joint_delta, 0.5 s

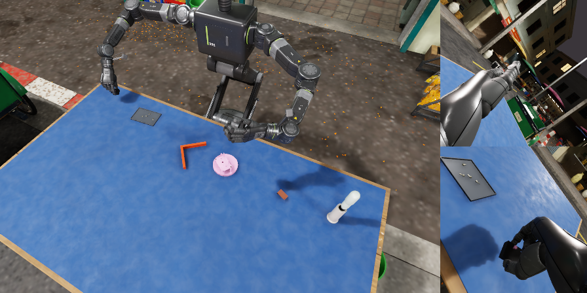R joints 44 87 -58 89 113 -40 -43, 437 -502 59, 2 -1 -100, 88 48 1, 15, tips 15 25 124, 15 67 125, 7 43 67, -9 40 59, -21 40 54. L joints 88 59 -89 60 14 63 165, 589 302 366, -16 -98 12, -98 15 -14, 0, tips 64 -96 79, 23 -80 105, 5 -84 111, -13 -79 106, -31 -69 91. Torso joints 252. Base. Camera 1174 557 1065, -52 -27 -81, -45 89 -1

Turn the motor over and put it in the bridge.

R510512511512496480515485t501517495i502484495m500502496r499502497l499502497 L500500500500499500500500t500500501i500500500m500500500r500500500l500500500 B500500500
